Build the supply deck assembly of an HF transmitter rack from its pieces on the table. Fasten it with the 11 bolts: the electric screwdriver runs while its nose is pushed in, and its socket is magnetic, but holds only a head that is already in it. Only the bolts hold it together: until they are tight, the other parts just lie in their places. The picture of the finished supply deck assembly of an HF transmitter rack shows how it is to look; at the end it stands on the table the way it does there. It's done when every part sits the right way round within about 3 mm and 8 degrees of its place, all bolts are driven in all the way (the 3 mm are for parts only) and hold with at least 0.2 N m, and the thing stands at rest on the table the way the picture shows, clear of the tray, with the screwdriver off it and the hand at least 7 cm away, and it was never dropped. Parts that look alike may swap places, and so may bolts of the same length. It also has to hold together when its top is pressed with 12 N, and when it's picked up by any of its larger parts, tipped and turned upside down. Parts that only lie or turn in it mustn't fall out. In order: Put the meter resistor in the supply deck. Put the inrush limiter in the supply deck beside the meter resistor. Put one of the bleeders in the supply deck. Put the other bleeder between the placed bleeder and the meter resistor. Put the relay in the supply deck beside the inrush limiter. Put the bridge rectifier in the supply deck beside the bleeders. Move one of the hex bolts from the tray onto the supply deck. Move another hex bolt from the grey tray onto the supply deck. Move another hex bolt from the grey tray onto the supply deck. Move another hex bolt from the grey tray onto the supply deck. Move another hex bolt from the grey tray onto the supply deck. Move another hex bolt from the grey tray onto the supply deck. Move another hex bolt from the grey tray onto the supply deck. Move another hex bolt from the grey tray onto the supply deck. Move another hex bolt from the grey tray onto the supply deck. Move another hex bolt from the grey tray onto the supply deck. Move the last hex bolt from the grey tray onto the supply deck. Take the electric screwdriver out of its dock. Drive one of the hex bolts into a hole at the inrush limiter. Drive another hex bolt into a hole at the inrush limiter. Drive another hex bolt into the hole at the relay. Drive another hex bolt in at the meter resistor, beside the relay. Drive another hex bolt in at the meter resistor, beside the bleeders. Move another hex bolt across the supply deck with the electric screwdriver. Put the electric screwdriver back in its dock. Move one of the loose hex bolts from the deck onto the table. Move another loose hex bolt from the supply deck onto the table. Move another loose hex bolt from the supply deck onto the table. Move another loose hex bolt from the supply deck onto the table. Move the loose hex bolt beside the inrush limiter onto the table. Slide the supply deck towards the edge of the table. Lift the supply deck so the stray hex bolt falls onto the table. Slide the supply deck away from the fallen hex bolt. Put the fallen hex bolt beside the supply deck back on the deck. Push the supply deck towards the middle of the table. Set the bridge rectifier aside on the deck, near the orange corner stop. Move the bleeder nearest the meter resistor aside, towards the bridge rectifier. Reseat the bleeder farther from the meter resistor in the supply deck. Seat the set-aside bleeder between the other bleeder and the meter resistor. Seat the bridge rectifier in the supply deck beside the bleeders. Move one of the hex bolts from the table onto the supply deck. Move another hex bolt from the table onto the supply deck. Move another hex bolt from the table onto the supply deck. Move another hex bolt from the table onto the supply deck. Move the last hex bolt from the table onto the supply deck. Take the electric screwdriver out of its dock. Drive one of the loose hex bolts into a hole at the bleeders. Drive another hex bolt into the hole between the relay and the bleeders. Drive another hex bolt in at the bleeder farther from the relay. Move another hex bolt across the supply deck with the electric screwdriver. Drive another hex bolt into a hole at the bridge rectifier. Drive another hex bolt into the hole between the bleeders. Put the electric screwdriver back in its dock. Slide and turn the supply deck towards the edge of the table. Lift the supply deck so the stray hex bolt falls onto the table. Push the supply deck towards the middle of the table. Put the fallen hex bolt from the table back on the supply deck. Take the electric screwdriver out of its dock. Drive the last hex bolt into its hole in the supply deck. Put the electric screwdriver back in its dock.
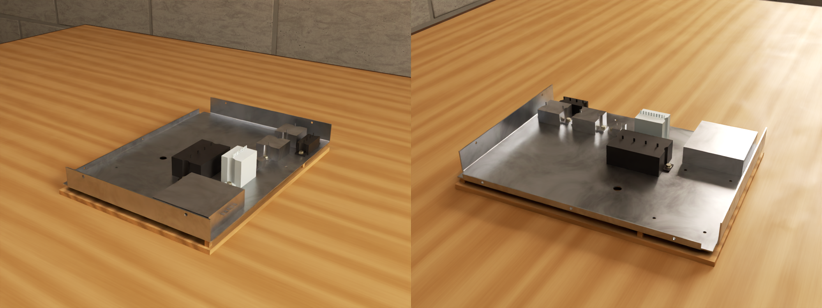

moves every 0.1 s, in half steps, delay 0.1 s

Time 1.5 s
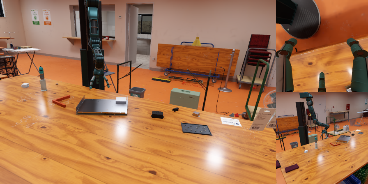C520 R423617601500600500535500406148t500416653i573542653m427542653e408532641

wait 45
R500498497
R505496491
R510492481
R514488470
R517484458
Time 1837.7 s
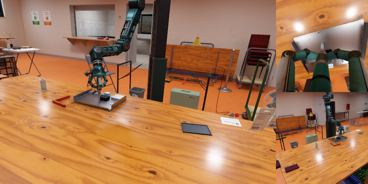C520 R441597522501600501463500593024t500479635i518510634m483510634e473530589

Ri488505495m515482483
Ri488505496m514482484
Ri488505496m514482484
R500500500i488505495m515482483
Ri488505495m515482483
Ri488505496m514482484
Ri488505496m514482484
Ri488505496m514482484
Ri488505496m515482484
Ri488505496m515482484
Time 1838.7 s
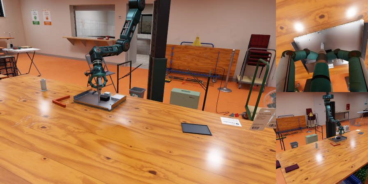C520 R441597522501600501463500593024t500479635i518510634m483510634e473530589

Ri488505496m514482484
Ri488505496m514482484
Ri488505496m514482484
Ri488505496m514482484
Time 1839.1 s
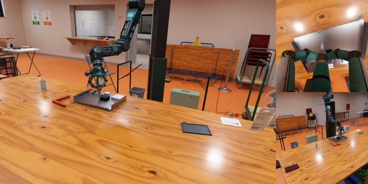C520 R441597522501600500463500593024t500479635i518510634m483510634e473530589

Ri488505496m514482484
Ri488505496m514482484
Ri488505496m514482484
Ri488505496m514482484
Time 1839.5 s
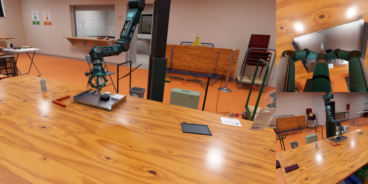C520 R441597522501600500463500593024t500479635i518510634m483510634e473530589

Ri488505496m514482484
Ri488505496m514482484
Ri488505496m514482484
Ri488505496m515482484
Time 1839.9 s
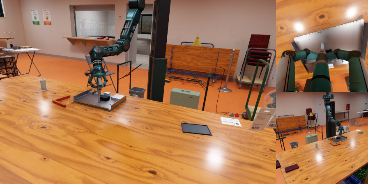C520 R441597522501600500463500593024t500479635i518510634m483510634e473530589

Ri488505496m515482484
Ri488505496m514482484
Ri488505496m514482484
Ri488505496m514482484
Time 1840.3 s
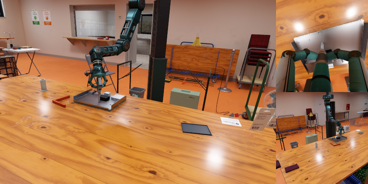C520 R441597522501600500463500593024t500479635i518510634m483510634e473530589

Ri488505496m514482484
Ri488505496m514482484
Ri488505496m514482484
Ri488505496m514482484
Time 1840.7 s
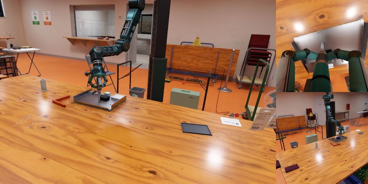C520 R441597522501600500463500593024t500479635i518510634m483510634e473530589

Ri488505496m514482484
Ri488505496m514482484
Ri488505496m514482484
Ri488505496m514482484
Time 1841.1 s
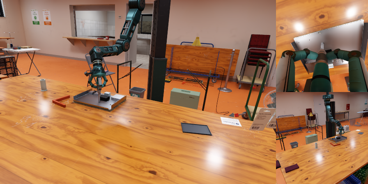C520 R441597522501600500463500593024t500479635i518510634m483510634e473530589

Ri488505496m514482484
Ri488505496m514482484
Ri488505496m514482484
Ri488505496m514482484
